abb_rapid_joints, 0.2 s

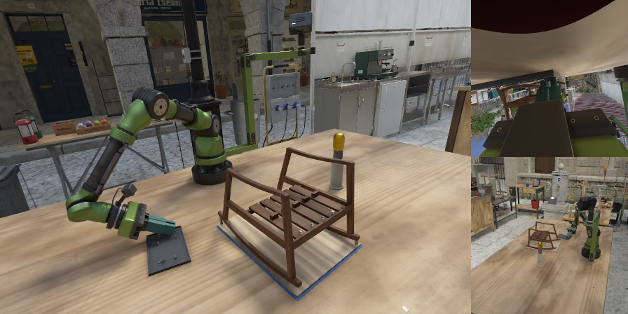R joints 48 60 -20 83 7 122 -25, 284 -249 24, 21 84 -50, -97 24 0, 6. Camera 871 -317 416, -84 41 -35, 47 88 -9
MoveAbsJ [47.6,60.0,-20.2,83.3,6.6,122.1,-25.5], vmax, fine, tool0;
g_MoveTo 6.2;

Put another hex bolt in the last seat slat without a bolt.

MoveAbsJ [46.8,56.2,-19.9,85.5,5.4,122.7,-25.6], vmax, fine, tool0;
g_MoveTo 0.2;
